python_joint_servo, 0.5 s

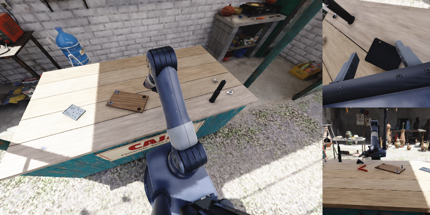R joints -5 55 83 -47 82 -13, 465 -129 851, -36 -75 -55, -74 59 -32, 77. Torso joints 455. Base. Camera 10 131 1469, 54 -18 -82, -31 -95 0
arm.servo_j([-0.079, 0.959, 1.444, -0.814, 1.437, -0.228])
arm.gripper.move(0.077)
torso.move(0.455)
base.move(0.000, 0.000, 0.000)

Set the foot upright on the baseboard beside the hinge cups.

arm.servo_j([-0.158, 0.940, 1.599, -1.000, 1.332, -0.344])
